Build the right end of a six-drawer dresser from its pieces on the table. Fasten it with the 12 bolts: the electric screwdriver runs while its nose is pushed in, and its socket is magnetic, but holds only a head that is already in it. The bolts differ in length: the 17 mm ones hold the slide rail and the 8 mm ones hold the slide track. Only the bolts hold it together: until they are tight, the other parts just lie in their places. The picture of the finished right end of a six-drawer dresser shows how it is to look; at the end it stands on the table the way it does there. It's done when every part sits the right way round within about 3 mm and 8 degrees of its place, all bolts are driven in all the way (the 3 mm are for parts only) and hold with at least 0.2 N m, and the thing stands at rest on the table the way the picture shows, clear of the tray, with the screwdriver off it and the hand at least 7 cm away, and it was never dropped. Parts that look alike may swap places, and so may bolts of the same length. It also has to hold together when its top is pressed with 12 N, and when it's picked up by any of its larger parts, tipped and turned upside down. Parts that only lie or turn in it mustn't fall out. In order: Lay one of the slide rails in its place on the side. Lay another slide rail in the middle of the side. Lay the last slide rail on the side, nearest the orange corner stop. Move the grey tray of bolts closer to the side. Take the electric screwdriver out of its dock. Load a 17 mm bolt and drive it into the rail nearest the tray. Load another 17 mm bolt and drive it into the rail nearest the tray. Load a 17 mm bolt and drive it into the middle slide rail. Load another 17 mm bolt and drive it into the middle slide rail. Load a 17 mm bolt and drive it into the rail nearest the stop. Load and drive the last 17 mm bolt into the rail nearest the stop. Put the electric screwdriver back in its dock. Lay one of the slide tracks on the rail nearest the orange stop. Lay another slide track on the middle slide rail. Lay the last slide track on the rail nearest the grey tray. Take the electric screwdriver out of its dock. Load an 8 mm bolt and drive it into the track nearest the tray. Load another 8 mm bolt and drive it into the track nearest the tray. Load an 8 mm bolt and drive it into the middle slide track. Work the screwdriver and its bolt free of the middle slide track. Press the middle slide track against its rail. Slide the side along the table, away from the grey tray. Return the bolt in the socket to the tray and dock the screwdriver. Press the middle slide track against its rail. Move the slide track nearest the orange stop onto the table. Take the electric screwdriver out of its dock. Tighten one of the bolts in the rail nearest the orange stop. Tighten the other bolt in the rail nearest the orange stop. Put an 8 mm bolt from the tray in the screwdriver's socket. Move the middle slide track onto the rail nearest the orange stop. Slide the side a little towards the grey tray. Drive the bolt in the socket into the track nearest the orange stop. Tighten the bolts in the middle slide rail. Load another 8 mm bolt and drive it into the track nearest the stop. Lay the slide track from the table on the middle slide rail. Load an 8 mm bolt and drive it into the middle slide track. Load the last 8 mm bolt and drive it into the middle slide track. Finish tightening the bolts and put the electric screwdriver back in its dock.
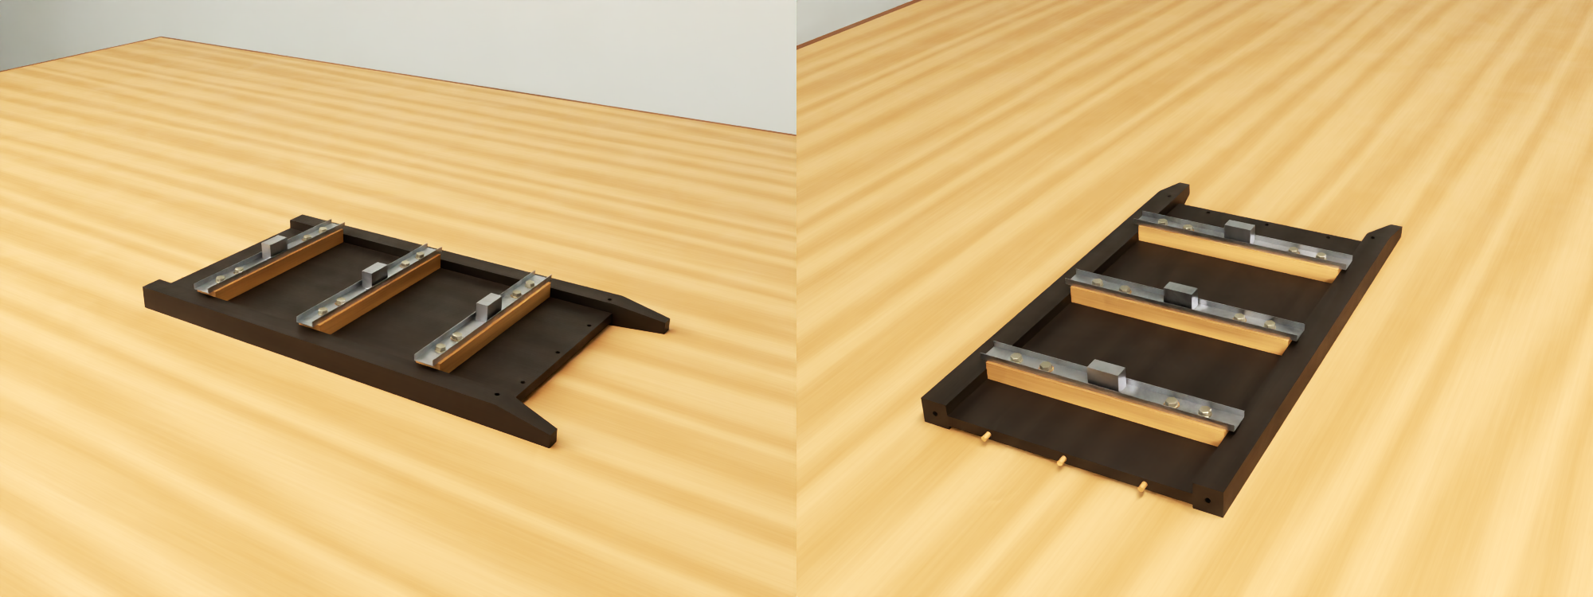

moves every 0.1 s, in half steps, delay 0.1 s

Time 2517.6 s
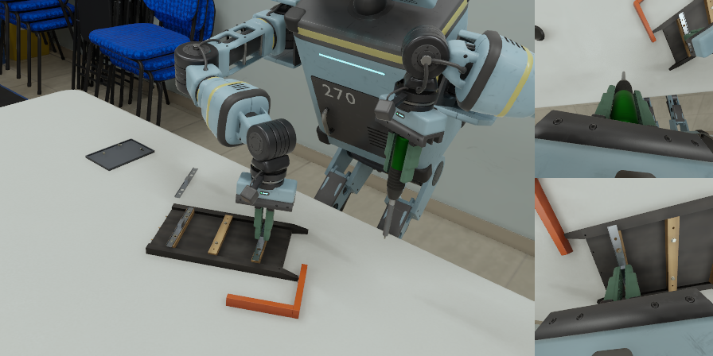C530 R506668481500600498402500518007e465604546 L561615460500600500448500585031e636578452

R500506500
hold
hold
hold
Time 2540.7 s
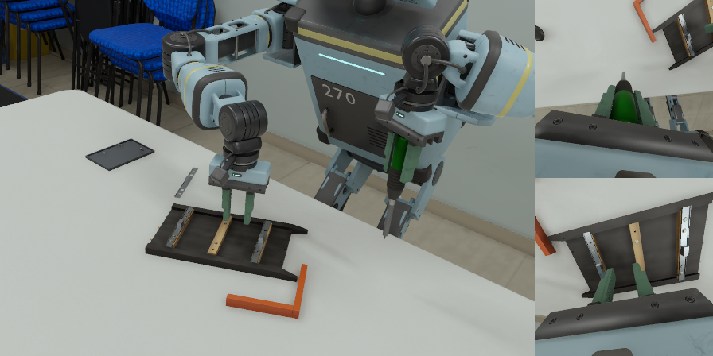C530 R491661484500600499402500519032e457600553 L561615460500600500448500585031e636578452

R474520505
R487526503
R497520502
hold
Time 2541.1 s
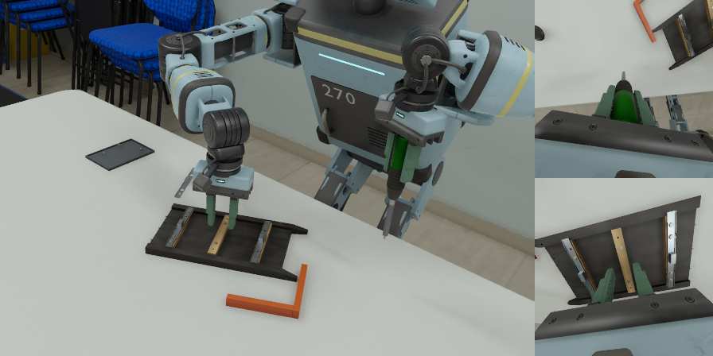C530 R485666485500600500402500519032e455603556 L561615460500600500448500585031e636578452

hold
hold
hold
hold
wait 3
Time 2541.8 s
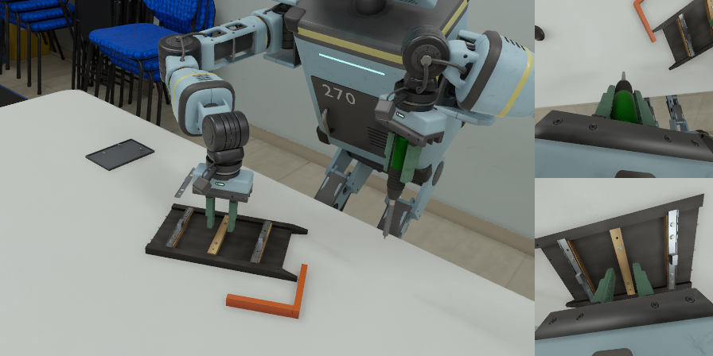C530 R485667486500600500402500519032e455603556 L561615460500600500448500585031e636578452

hold
hold
hold
hold
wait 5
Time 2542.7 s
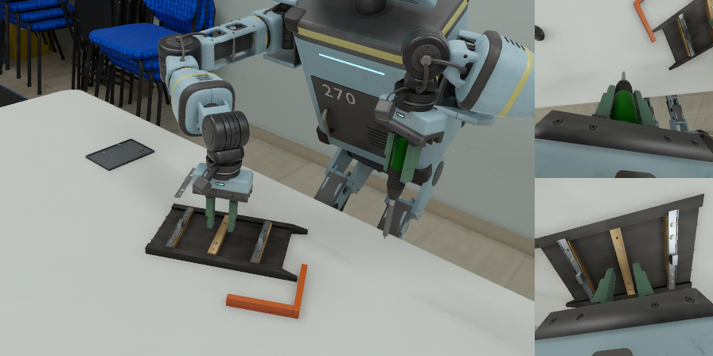C530 R485666485500600500402500519032e455603556 L561615460500600500448500585031e636578452

hold
hold
hold
hold
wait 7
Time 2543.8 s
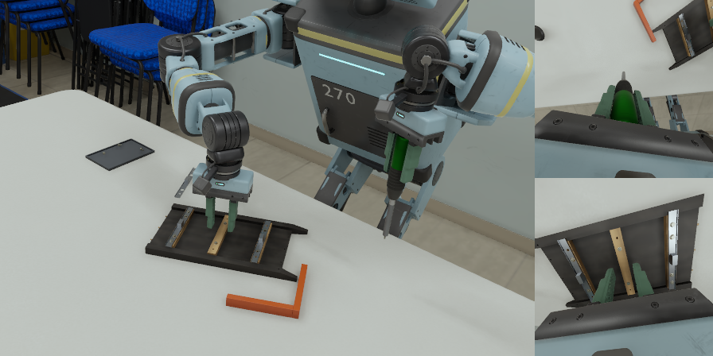C530 R485666485500600500402500519032e455603556 L561615460500600500448500585031e636578452

hold
hold
hold
hold
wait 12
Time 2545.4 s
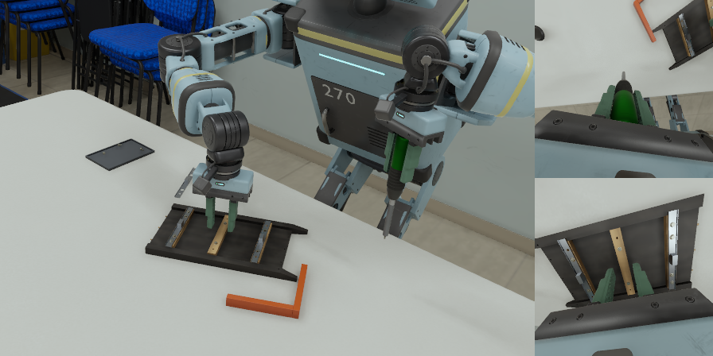C530 R485666485500600500402500519032e455603556 L561615460500600500448500585031e636578452

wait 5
R501508502
R502516503502500499500
R501520504
R500518500
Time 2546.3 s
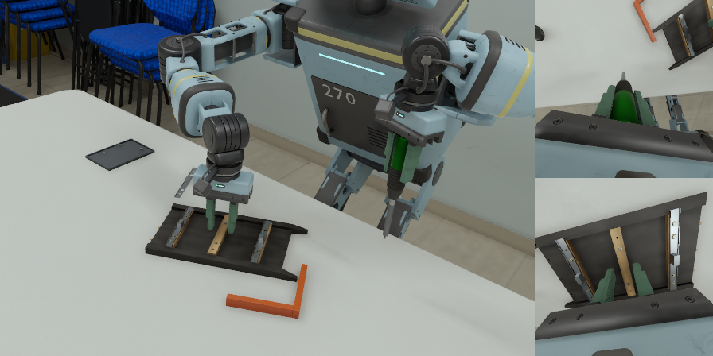C530 R485668486500600500402500519032e455604556 L561615460500600500448500585031e636578452

R500514500
R500512500
R498508501
R498506501
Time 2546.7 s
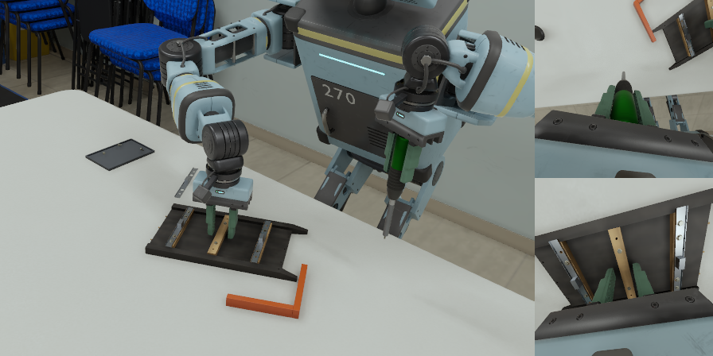C530 R485671486500600500402500519032e456606556 L561615460500600500448500585031e636578452

R498504501500500500496
hold
R500500500500500500496
hold
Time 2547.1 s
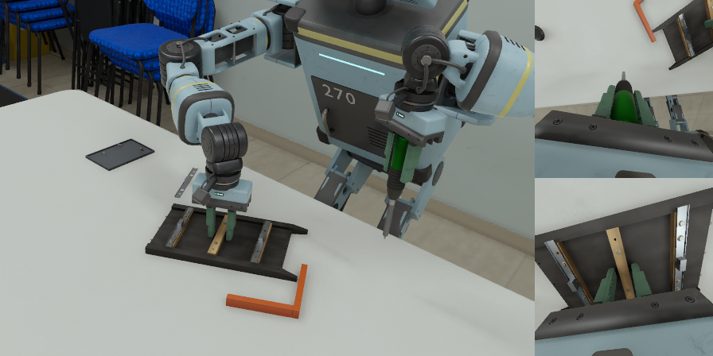C530 R485672486500600500402500519028e456606556 L561615460500600500448500585031e636578452

R500500500500500500496
hold
R500500500500500500496
hold
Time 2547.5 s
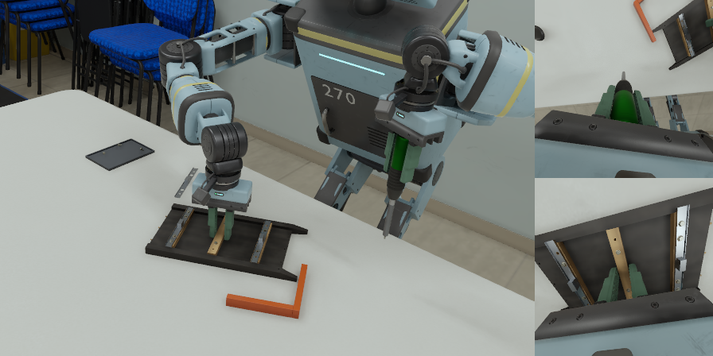C530 R485672486500600501402500519020e456606556 L561615460500600500448500585031e636578452

R500498500500500500496
hold
R500498500500500500496
R500498500500500500505
